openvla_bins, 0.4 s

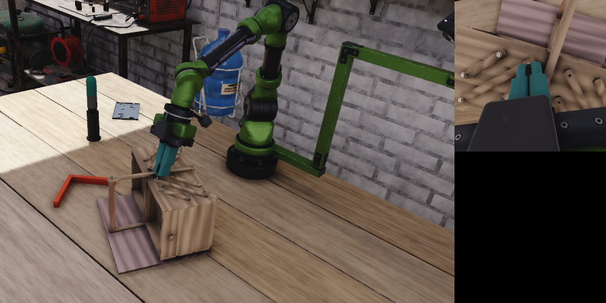R -152 42 968, -30 94 19, -78 -35 52, 6. Camera 708, 12 -87 -49

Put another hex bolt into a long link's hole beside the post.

127 130 129 128 128 128 0
